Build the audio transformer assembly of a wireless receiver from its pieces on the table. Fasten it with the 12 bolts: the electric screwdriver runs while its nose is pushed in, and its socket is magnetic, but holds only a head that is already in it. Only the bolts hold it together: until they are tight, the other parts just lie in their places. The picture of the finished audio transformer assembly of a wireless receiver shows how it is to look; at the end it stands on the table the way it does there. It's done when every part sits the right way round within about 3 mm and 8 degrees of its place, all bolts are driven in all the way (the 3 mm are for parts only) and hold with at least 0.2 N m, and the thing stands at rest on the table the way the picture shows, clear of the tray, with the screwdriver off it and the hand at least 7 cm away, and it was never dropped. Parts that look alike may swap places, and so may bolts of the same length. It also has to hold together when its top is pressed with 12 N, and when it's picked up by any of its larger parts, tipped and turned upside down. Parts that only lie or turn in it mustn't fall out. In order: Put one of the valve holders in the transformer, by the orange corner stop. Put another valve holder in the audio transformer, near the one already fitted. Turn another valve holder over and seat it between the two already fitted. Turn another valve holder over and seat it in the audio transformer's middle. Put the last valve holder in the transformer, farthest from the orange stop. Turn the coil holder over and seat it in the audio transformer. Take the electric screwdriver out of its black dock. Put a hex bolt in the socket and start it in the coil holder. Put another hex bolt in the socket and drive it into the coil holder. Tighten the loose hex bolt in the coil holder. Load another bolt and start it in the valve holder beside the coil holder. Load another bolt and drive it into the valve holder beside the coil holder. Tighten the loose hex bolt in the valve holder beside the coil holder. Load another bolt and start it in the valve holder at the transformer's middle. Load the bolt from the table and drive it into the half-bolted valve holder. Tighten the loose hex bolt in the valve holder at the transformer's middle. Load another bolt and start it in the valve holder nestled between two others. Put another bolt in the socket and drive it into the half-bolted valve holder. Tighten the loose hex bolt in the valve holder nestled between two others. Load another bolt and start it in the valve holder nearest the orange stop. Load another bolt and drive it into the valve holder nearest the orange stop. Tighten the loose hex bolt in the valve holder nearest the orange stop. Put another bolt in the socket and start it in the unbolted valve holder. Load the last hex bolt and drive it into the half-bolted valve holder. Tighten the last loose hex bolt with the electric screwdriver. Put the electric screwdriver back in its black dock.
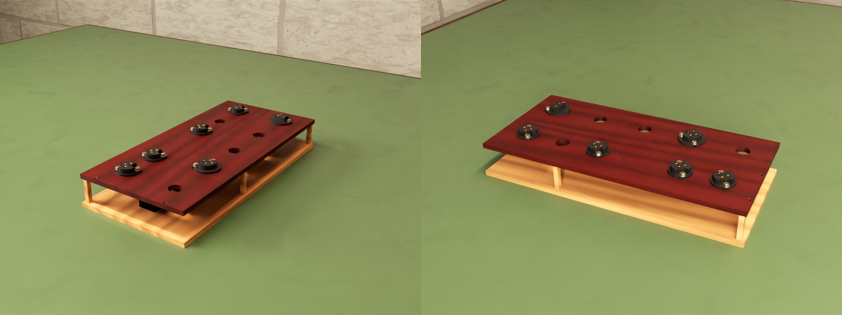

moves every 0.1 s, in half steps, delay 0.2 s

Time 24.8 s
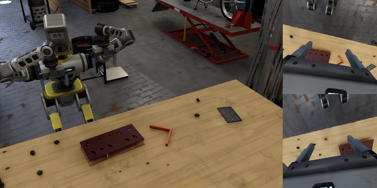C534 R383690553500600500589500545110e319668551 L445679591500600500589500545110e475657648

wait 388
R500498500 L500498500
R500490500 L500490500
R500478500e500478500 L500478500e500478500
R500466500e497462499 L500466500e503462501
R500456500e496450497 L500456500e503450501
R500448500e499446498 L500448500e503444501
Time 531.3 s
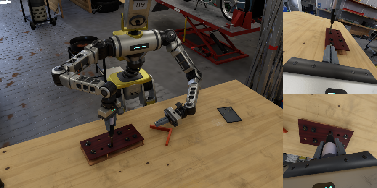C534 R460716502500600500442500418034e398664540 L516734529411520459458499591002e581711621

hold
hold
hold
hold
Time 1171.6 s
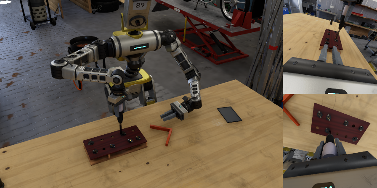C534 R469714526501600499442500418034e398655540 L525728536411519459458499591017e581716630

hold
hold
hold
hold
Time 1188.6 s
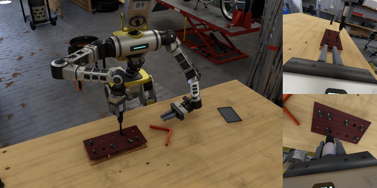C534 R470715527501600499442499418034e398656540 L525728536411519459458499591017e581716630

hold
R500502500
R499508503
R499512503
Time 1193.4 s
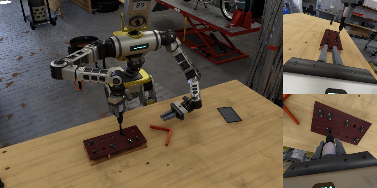C534 R469715527501600499445500417034e398656540 L525728536411519459458499591017e581716630

R501476502
R504480500
R517486498500504500500
R526496498500508500500
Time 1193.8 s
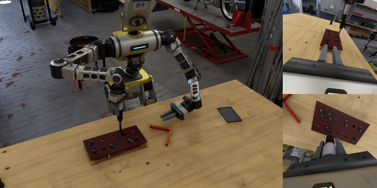C534 R469712527501600499447500415034e398655540 L525728536411519459458499591017e581716630

R525506496500508500500
R517510498500506500500
R511508499
hold
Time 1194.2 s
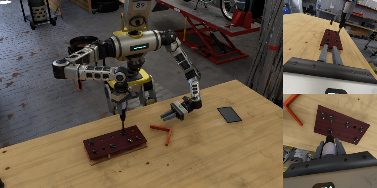C534 R474711527501600499443500418034e402655538 L525728535411519459458499591017e581716630

hold
R500500500
hold
hold
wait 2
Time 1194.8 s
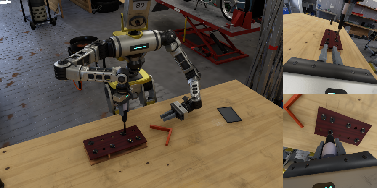C534 R475713527501600499442500418034e403655537 L525728535411519459458499591017e581716630

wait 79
R500500500
R501504502
R501508502
R501510502
R501510502
R500510500
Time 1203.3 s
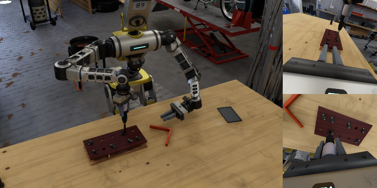C534 R475714527501600499442500418034e403656537 L525728535411519459458499591017e581716630

R500514500
R500518500
R500518500
hold
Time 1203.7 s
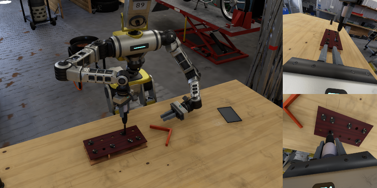C534 R475716527501600499442499418034e403656537 L525728536411519459458499591017e581716630

hold
hold
R500516500
hold
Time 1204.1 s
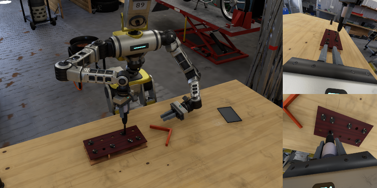C534 R475716527500600499442499418034e404657537 L525728536411519459458499591017e581716630

R497516499
hold
hold
hold
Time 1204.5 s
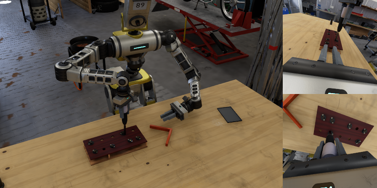C534 R475716527501600499442500418034e404657537 L525728536411519459458499591017e581716630

hold
R500512500
hold
hold
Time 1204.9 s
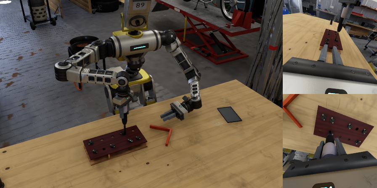C534 R475717527501600499443500418034e403657537 L525728536411519459458499591017e581716630

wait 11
R497504499
R497496499500496500500
R499494498500492500500
R499492498500490500500
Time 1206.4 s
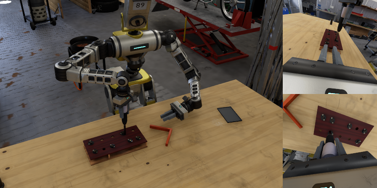C534 R475716526501600499443500418034e403657537 L525728536411519459458499591017e581716630

R500486500
R501478502
R501476502
R500476500
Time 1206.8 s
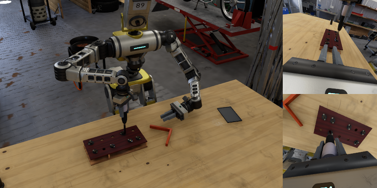C534 R475714526501600499447500415034e403656537 L525728535411519459458499591017e581716630

R499476498500504500500e500484500
R499480498500508500500 Le500500500
R498484501500508500500e500488500
R497492504500506500500 Le500502500
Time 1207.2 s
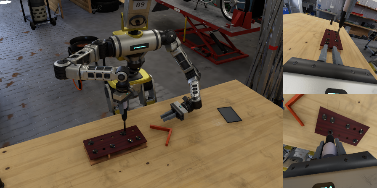C534 R475709526501600499445500416034e403654537 L525729535411519459458499591017e581715630

R499496503500504500500e500492500
R499500503 Le500504500
Re500494500
Le500504500
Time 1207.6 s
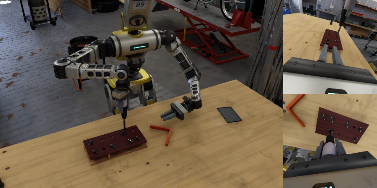C534 R475707526501600499442500419034e403654537 L525728535411519459458499591017e581715630

Re500496500
hold
hold
hold
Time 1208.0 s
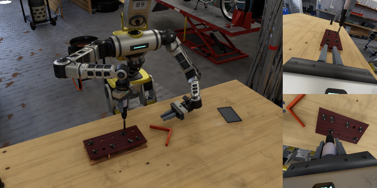C534 R475707526501600499442500418034e403653537 L525728536411519459458499591017e581715630

hold
hold
hold
hold
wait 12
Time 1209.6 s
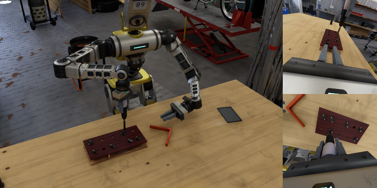C534 R475708526501600499442500418034e403653537 L525728535411519459458499591017e581715630

hold
hold
hold
hold
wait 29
